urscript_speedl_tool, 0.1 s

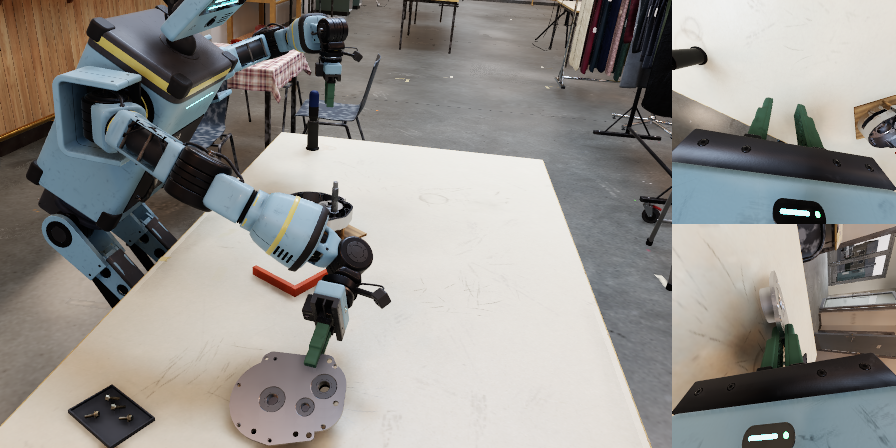R -8 619 759, -28 43 -86, -13 -90 -41, 5. L 1 449 1770, 0 100 0, 15 0 -99, 32. Base. Camera 1446, 2 44 90, 100 -5 0

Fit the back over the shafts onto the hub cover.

speedl(in_tool([0.004, 0.133, 0.002, 0.93, 0.01, 0.00]), a=5) # right
rq_move(254) # right
speedl(in_tool([0.000, 0.000, 0.000, 0.00, 0.00, 0.00]), a=5) # left
rq_move(182) # left
set_base([0.000, 0.000, 0.00])
